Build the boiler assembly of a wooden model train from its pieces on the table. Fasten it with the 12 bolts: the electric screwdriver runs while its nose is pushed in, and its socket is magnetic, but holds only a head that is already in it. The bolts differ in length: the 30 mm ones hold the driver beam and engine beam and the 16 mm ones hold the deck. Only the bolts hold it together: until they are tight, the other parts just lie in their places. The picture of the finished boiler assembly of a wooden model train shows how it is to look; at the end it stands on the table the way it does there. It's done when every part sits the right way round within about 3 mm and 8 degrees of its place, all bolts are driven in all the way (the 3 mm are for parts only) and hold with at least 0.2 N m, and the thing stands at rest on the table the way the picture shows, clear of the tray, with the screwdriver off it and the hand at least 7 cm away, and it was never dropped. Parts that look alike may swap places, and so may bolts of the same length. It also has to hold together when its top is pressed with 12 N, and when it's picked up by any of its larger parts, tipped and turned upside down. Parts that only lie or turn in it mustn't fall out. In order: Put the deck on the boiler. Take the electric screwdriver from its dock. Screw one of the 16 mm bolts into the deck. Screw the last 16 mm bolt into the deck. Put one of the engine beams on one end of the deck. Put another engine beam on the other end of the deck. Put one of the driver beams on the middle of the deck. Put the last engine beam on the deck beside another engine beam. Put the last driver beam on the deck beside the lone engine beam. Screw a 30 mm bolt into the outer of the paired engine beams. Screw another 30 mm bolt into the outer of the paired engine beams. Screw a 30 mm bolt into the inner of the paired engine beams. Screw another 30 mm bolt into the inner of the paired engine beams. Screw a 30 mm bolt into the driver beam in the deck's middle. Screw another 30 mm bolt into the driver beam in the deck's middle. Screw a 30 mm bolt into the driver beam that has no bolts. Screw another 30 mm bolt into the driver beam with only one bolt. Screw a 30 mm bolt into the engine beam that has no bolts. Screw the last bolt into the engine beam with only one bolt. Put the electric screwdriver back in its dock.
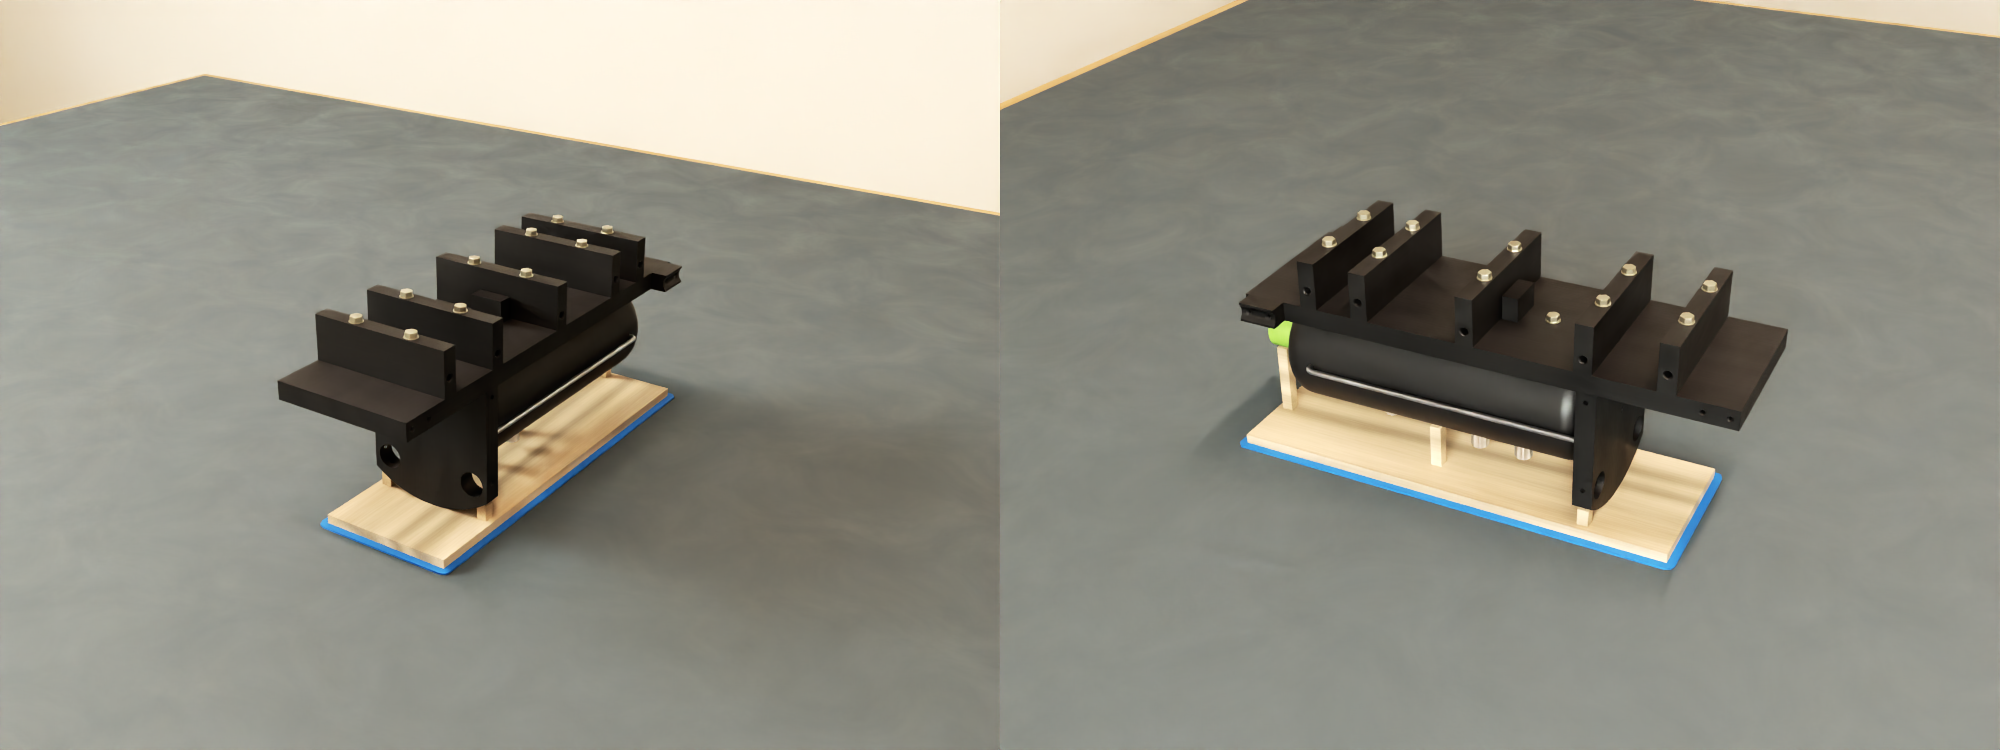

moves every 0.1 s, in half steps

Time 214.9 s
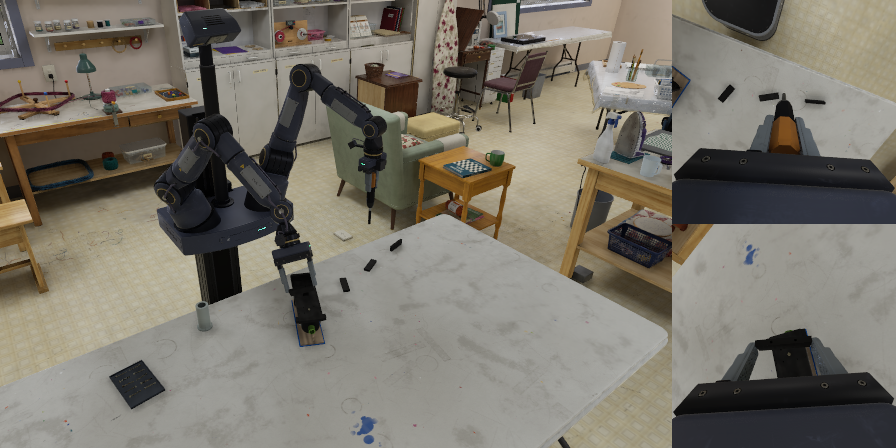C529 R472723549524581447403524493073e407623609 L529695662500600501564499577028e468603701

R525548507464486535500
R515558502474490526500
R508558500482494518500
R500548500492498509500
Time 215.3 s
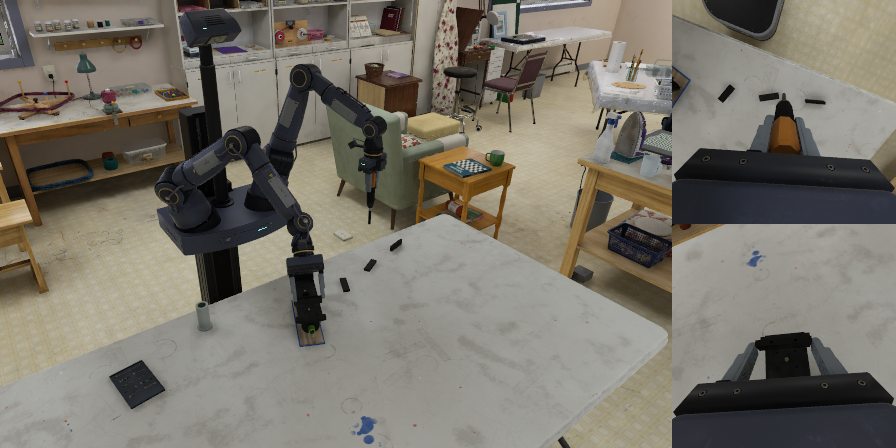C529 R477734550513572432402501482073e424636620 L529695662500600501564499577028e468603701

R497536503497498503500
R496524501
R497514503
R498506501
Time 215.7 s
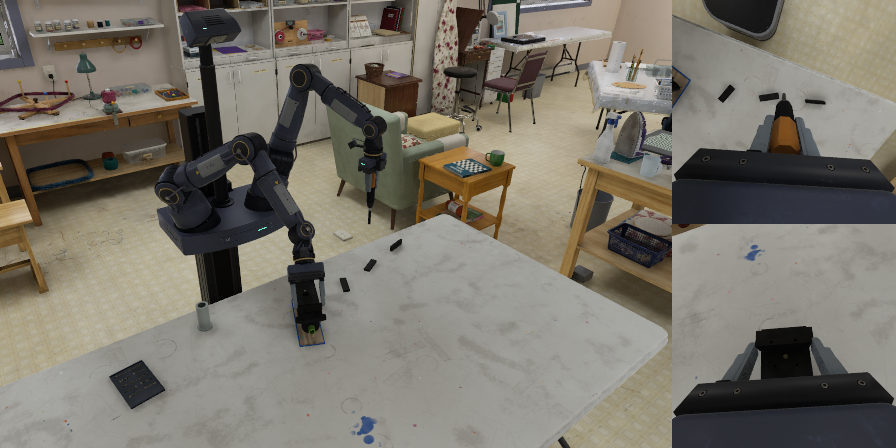C529 R477740550513571431402500481073e427640622 L529695662500600501564499577028e468603701

R498502501
hold
hold
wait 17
R496500501
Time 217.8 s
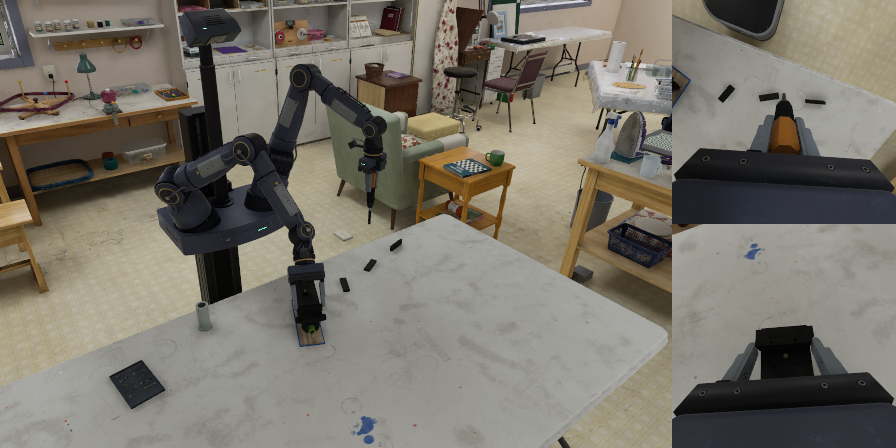C529 R477741550513571431402500481073e427640622 L529695662500600501564499577028e468603701

hold
R496500501
R498500501
R498502499
R498502499
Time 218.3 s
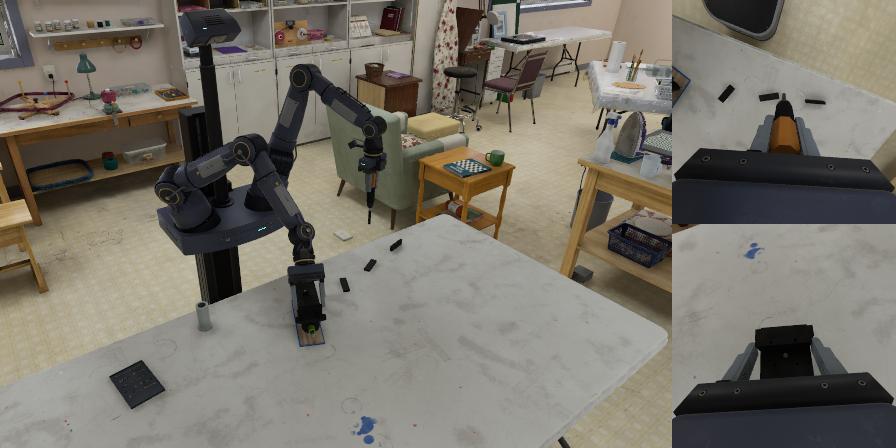C529 R477741550513571431402500481073e428641622 L529695662500600501564499577028e468603701

R498500501
R499500502
R497500503
R496500501
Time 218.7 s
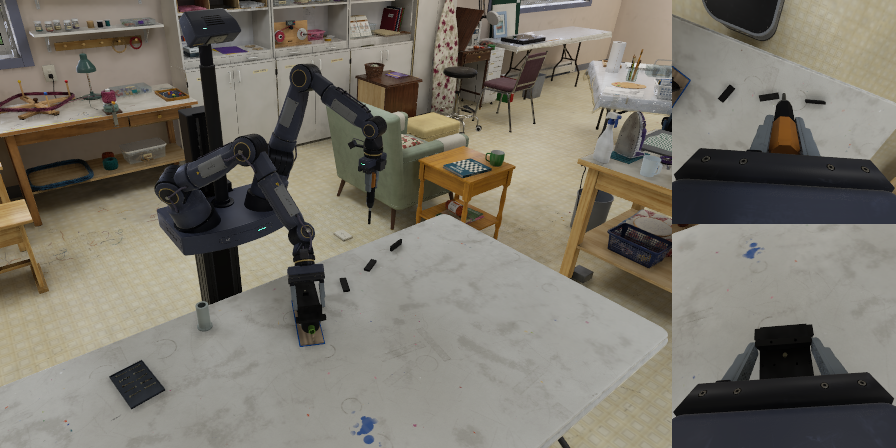C529 R477742550513571431402500481073e428641622 L529695662500600501564499577028e468603701

R496500499
R498498499
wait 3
R498500501
hold
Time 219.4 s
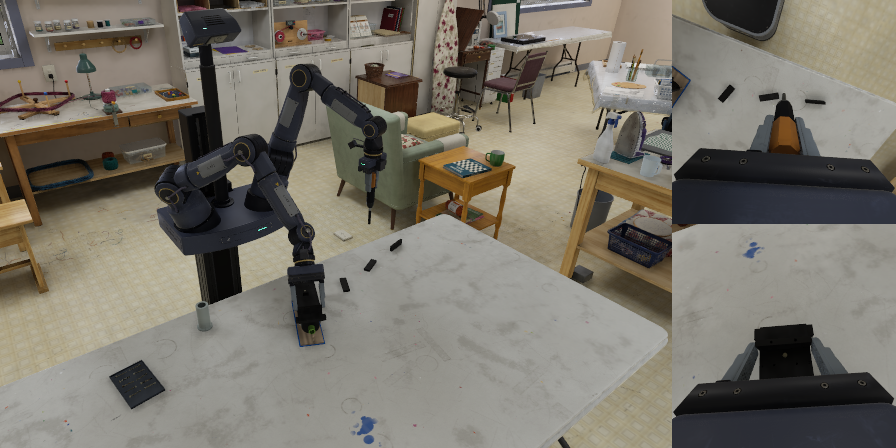C529 R477742550513571431402500481073e428641622 L529695662500600501564499577028e468603701

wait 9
R498500501500500500514
R498498501500500500513
hold
hold
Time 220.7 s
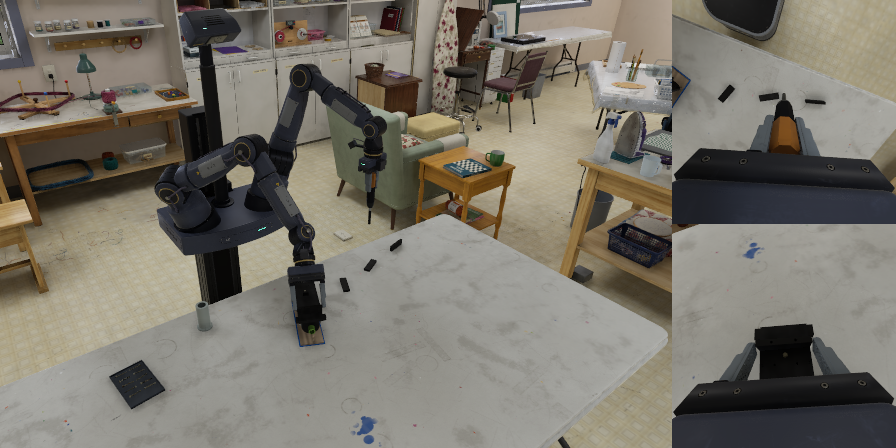C529 R477742550513571431402499481077e428641622 L529695662500600501564499577028e468603701

hold
hold
R496496501
R495492505
R495486512
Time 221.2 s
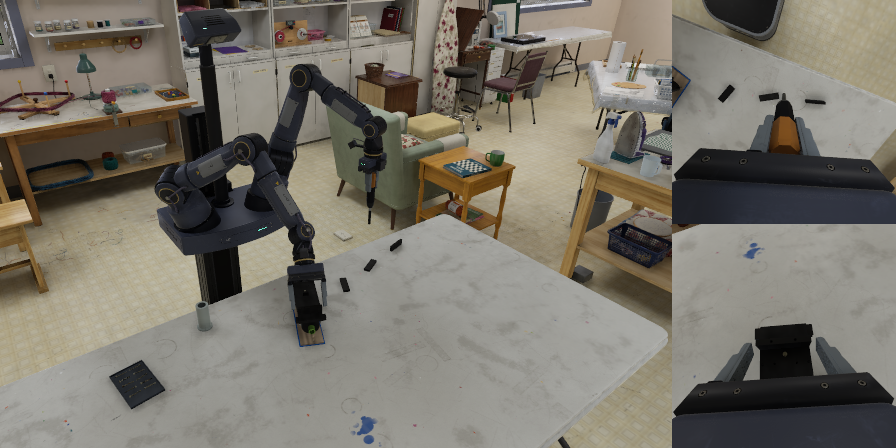C529 R477741551513571431402500481086e428641622 L529695662500600501564499577028e468603701

R493480521
R493476525
R495478520
R496484514
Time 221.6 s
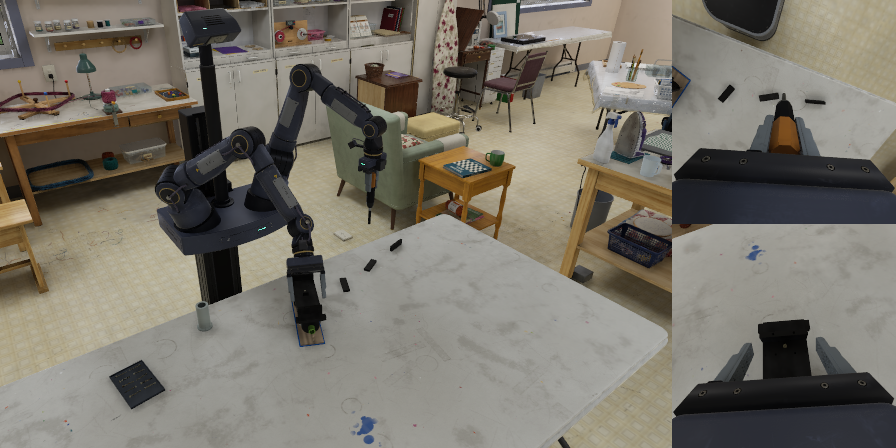C529 R476737555513571431402500481086e426636625 L529695662500600501564500577028e468603701

R496492507
hold
hold
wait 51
R491498498501504496500
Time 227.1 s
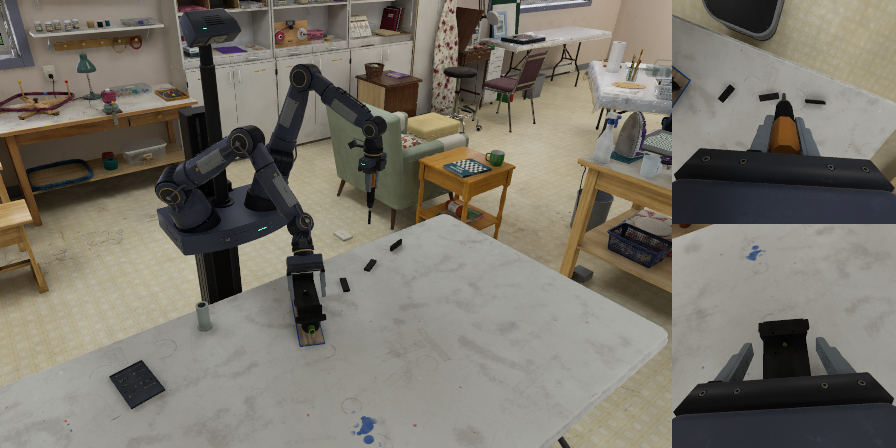C529 R476736556513571431402500481086e425635626 L529695662500600501564499577028e468603701

R480496497502508491500
R465496493504516484500
R449494488506526476500
R432494482507534467500
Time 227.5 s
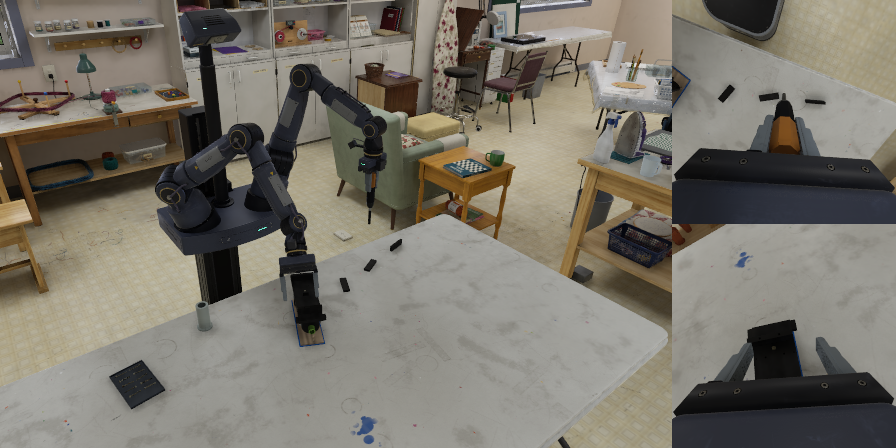C529 R469736554513571431401512494086e424633628 L529695662500600501564499577028e468603701

R416492476507540460500
R410492476507544459500
R408494476509546458500
R405494479509546458500
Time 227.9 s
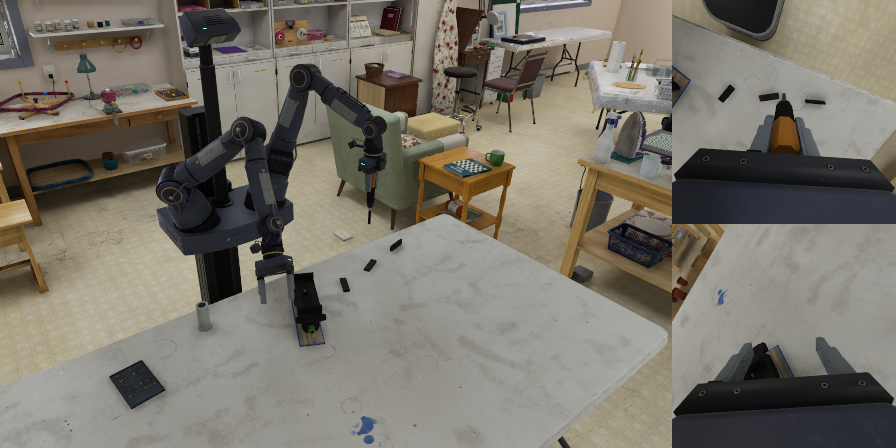C529 R450734548513572432413541527086e426633638 L529695662500600501564499577028e468603701

R405492479508546456500
R409490480508546456500
R411490480509546458500
R410490478509546458500
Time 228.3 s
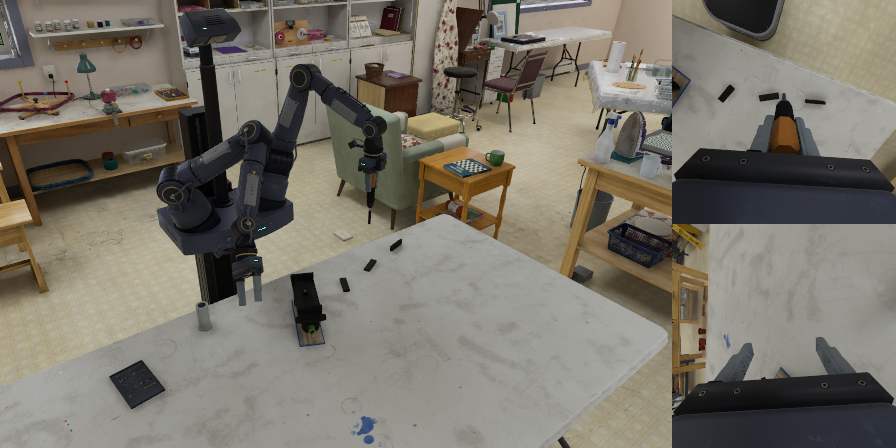C529 R431732544513572432444562555086e429639642 L529695662500600501564500577028e468603701

R407490474509546458500
R408492476507546459500
R408494476507546459500
R408494476509546458500
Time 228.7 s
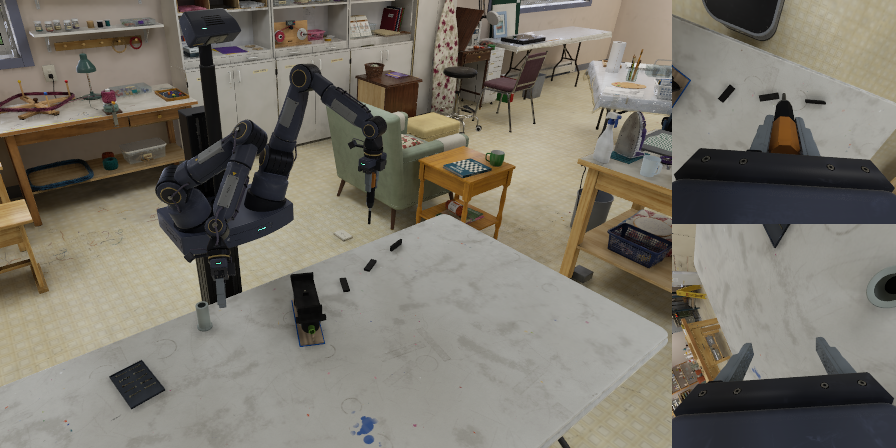C529 R411730538512572432490569571086e425634630 L529695662500600501564500577028e468603700

R410496478509544458500
R408494476509546458500
R410494476507546459500
R410494478507546460500
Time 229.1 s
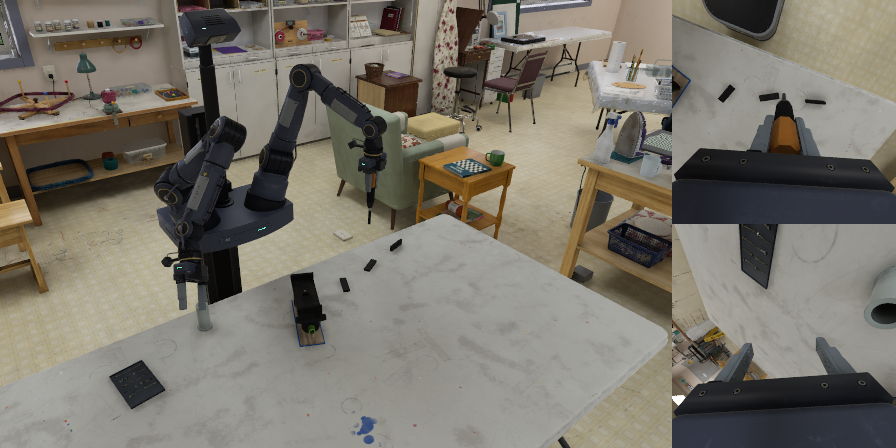C529 R392729532512573432537560571086e412625612 L529695662500600501564500577028e468603700

R409494478509546458500
R410494478509546458500e395466436
R410492478507546459500
R411490480507546459500
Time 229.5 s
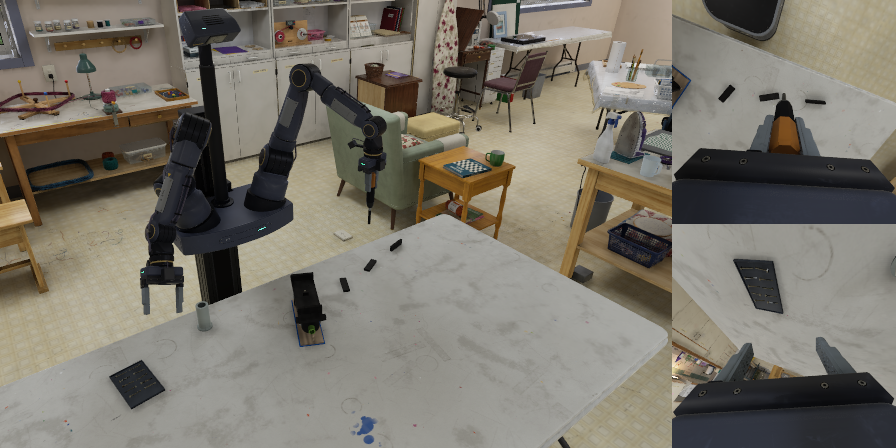C529 R374729528511573433571541557086e389618598 L529695662500600501564500577028e468603700

R412490481509544460500
R415492480508542462500e393486481
R422494481507540465500
R439494484504532472500
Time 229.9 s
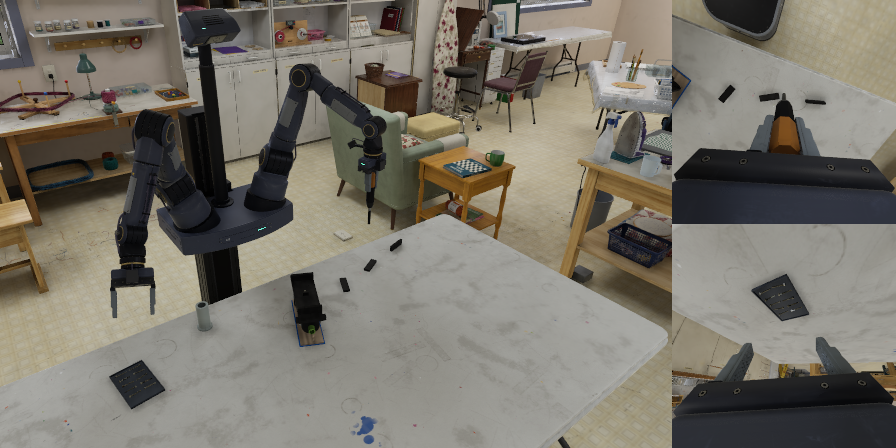C529 R354727522511574434596509527086e364614593 L529695662500600501564499577028e469603700

R461494488503520482500
R477496494504510491500
R491498498501504496500
hold
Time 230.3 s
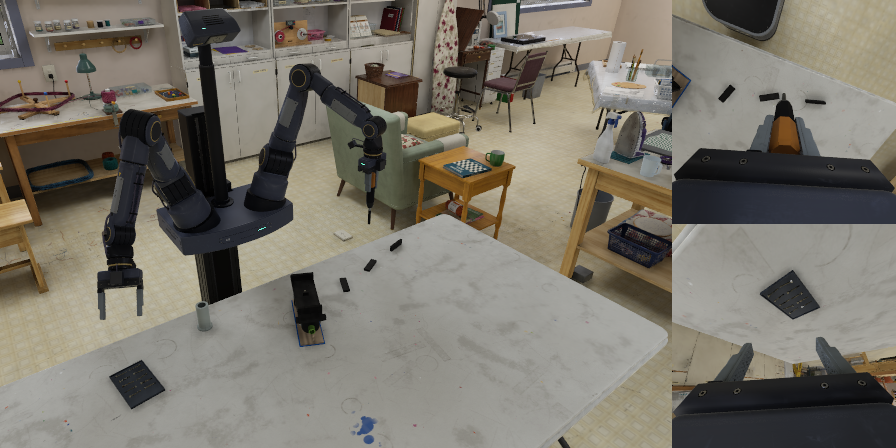C529 R348726520511574434599500517086e357614593 L529695662500600501564499577028e469603700

hold
hold
hold
B500501500
B501505500
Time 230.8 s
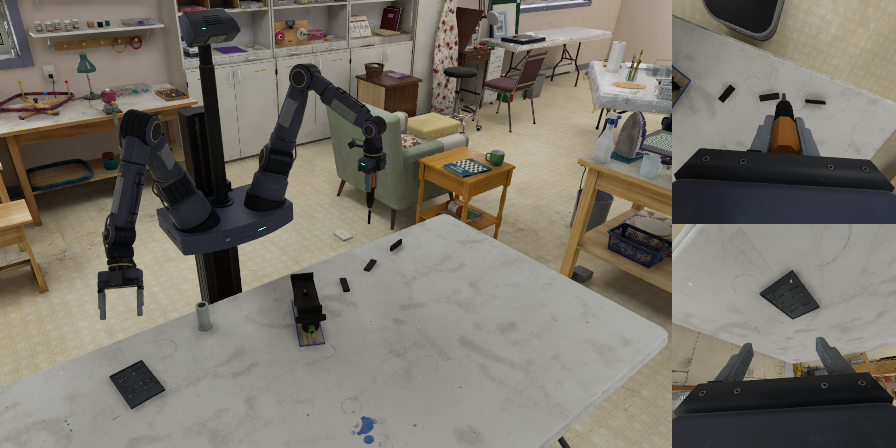C529 R348726520511574434599500517086e358614593 L529694662500600501564499577028e469603700

B502511500
B503517500
B503524500
B504530500
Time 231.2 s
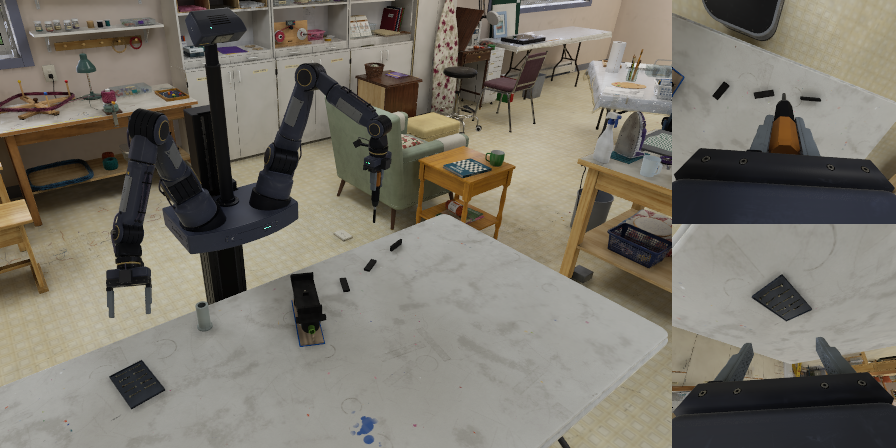C529 R354727524512574434599500517086e364614597 L535694665500600501564499577028e475603704

B505535500
B506541501
B507547501
B508551500
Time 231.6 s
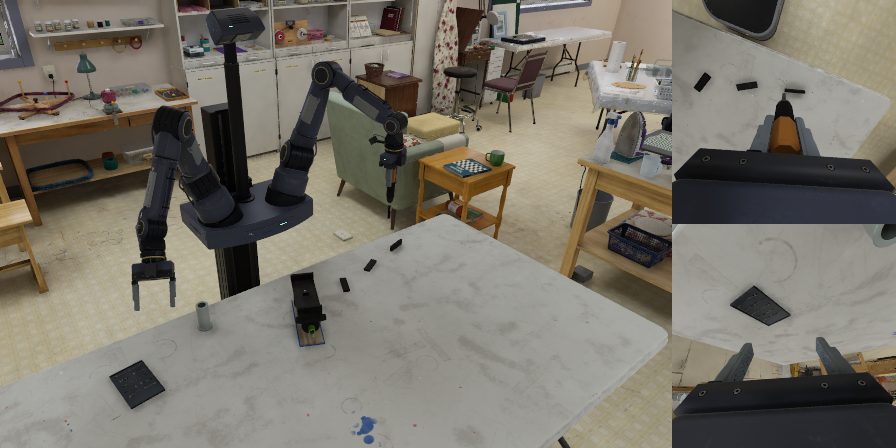C529 R371727532512574434599500517086e380614605 L551694674500600501564499577028e491603712

B508554500
B509560500
B510562500
B510565500
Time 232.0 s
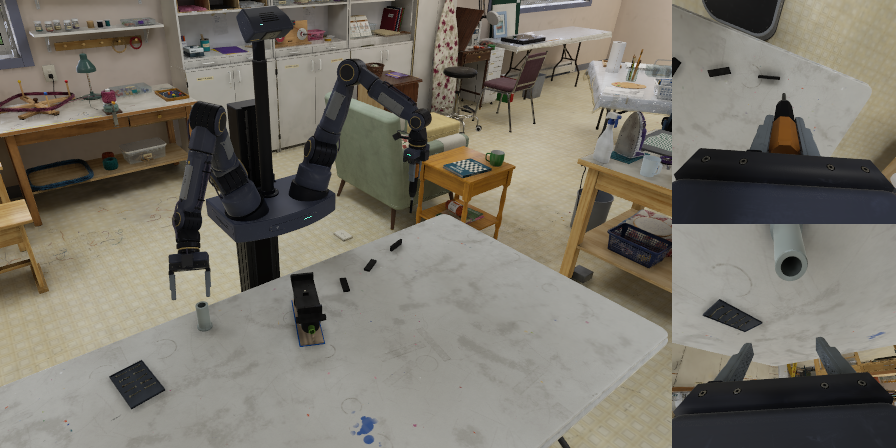C529 R391726543512574434599500517086e404614617 L571694684500600501564499577028e514603724

B510567501
B510569501
B510571500
B511572500
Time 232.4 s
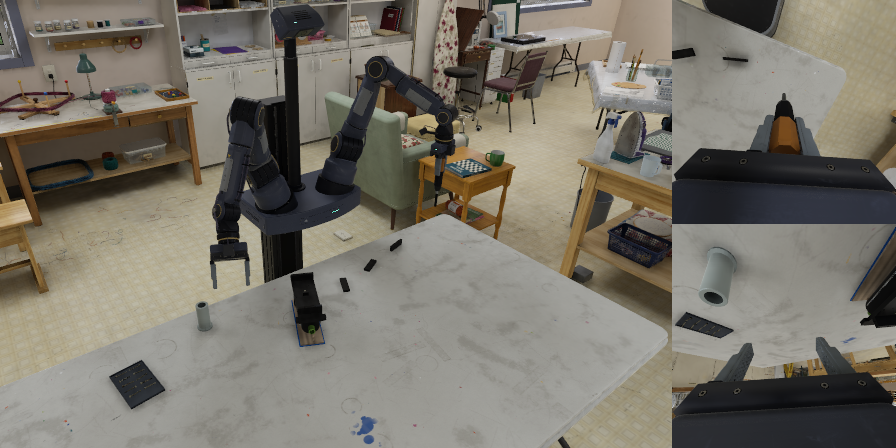C529 R421727558512574434599500517086e431614631 L602694701500600501563499577028e542603739

B511570501
B510569501
B510569500
B510568500
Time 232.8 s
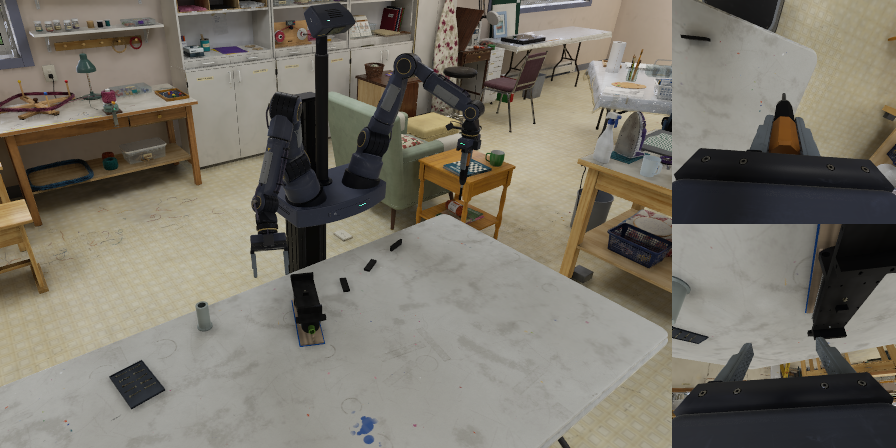C529 R446726571512574434598500517086e459614646 L627694714500600501563499577028e570603754

B510564500
B510563500
B509558500
B508556500
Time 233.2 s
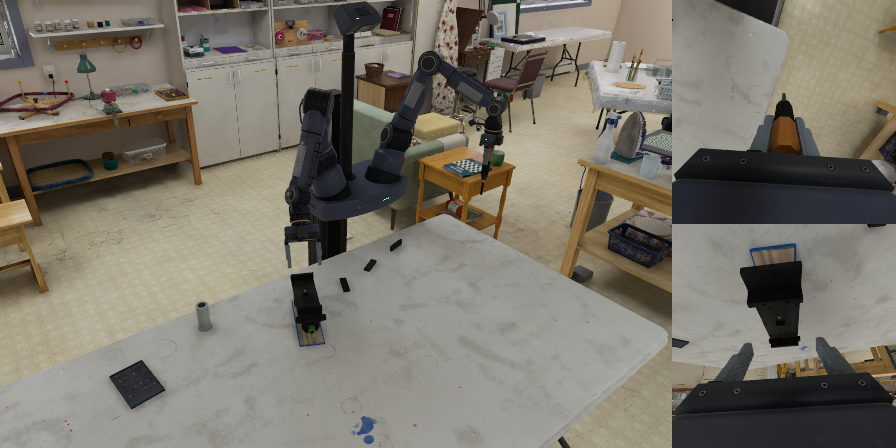C529 R475726586512574434599500517086e484614659 L655695728500600501563499577028e594603766

B507551501
B507545501
B506540500
B505536500
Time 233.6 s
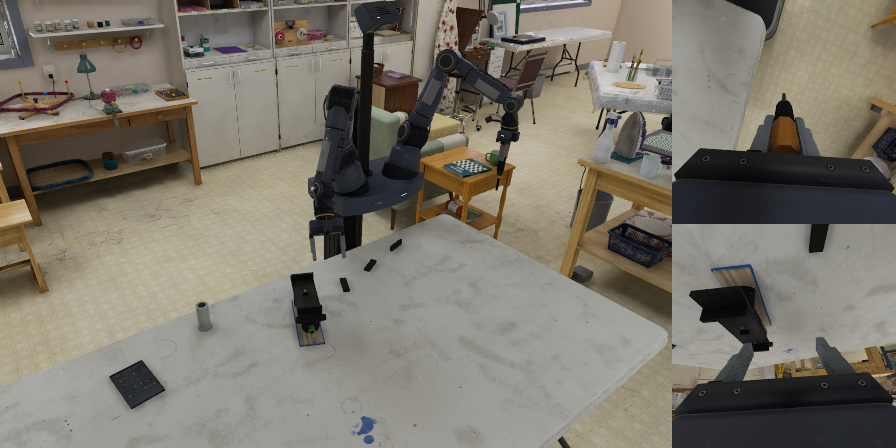C529 R493726596512574434598500517086e503614668 L674695738500600501563500578028e613603776

B505530500
B504523500
B502517500
B501511500
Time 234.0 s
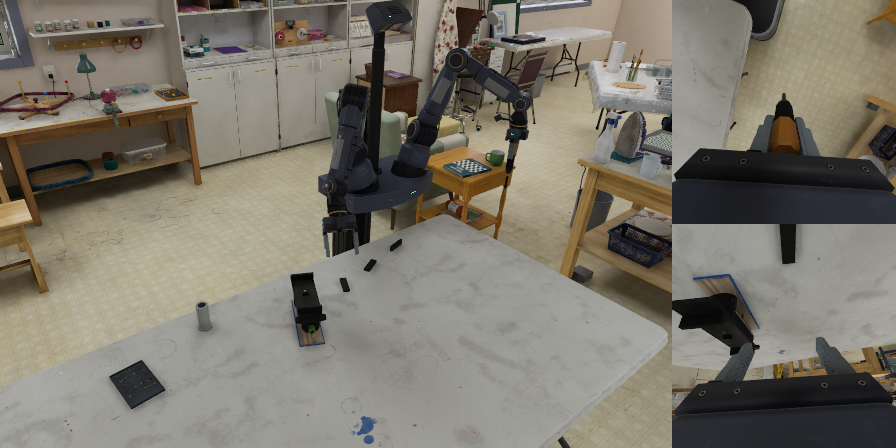C529 R503726601512574434598500517086e512614674 L684695744500600501563499578028e623603782

B501505500
hold
hold
hold
